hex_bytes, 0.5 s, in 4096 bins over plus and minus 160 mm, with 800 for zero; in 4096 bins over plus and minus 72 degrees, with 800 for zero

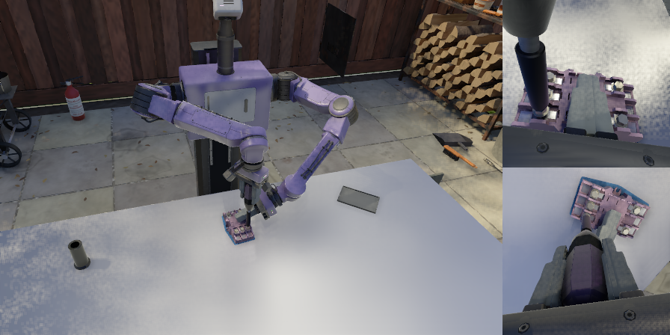R 29 778 832, -1 100 0, -80 0 60, 34. L -2 908 864, -86 41 -31, -34 0 94, 0. Base. Camera 958, 3 62 78, 100 -4 0

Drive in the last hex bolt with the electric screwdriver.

80A7F6843800800800FFF800800800800800800FFF800800800
